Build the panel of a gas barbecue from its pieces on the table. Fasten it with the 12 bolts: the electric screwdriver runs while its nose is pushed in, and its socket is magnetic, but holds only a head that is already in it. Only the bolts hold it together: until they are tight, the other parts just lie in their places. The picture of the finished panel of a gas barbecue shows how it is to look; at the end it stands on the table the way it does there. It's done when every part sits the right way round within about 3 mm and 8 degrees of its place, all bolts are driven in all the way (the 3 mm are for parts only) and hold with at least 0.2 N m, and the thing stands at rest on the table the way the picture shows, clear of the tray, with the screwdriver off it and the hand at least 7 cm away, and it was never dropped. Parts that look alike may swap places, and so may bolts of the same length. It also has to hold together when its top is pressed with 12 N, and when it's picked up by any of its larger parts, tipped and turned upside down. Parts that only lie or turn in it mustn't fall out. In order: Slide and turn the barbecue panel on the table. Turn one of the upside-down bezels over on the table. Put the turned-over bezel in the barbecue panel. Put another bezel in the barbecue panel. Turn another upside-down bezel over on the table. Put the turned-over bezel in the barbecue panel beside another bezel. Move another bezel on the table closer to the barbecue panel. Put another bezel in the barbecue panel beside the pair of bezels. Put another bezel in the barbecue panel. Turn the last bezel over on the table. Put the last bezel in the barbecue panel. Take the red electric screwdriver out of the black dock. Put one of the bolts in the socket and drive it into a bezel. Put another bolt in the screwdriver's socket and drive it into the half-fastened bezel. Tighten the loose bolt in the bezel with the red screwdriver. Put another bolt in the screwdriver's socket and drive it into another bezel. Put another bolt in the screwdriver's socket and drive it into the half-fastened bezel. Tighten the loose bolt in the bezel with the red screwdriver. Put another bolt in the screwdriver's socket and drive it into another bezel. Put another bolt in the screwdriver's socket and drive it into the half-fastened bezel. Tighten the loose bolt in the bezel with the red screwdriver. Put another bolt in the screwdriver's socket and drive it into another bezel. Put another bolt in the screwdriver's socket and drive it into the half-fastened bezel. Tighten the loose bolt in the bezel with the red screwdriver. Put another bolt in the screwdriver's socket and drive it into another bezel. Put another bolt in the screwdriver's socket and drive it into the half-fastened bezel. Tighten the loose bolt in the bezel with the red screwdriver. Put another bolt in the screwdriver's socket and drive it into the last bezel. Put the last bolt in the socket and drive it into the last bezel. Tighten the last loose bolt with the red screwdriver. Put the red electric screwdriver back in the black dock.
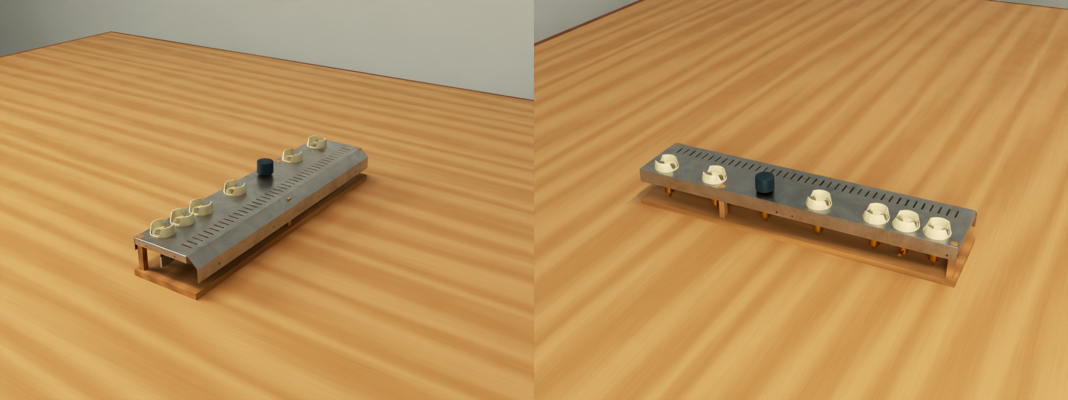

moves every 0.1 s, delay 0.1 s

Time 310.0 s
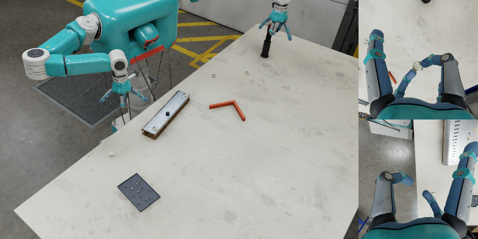C544 R444738520500600500508500400030t500478611i595500610m500522611r404500608e374677504 L622712621500600500567500575018t500516611i583500618m500485611r417500618e581670680

hold
hold
hold
hold
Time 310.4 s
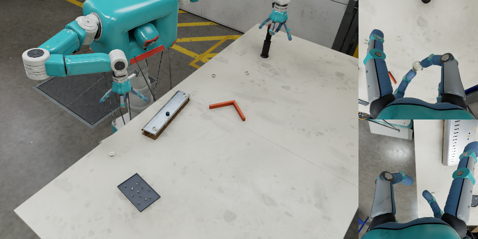C544 R444738520500600500508500400030t500478611i595500610m500522611r404500608e374677504 L622712621500600500567500575018t500516611i583500618m500485611r417500618e581670680

hold
hold
hold
hold
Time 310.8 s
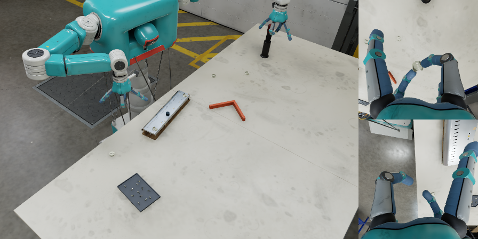C544 R444738520500600500508500400030t500478611i595500610m500522611r404500608e374677504 L622712621500600500567500575018t500516611i583500618m500485611r417500618e581670680

Lm500505497
hold
hold
hold
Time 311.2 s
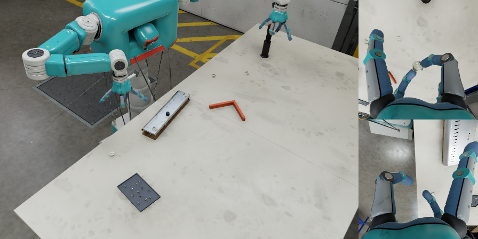C544 R444738520500600500508500400030t500478611i595500610m500522611r404500608e374677504 L622712621500600500567500575018t500516611i583500618m500485611r417500618e581670680

hold
hold
hold
hold
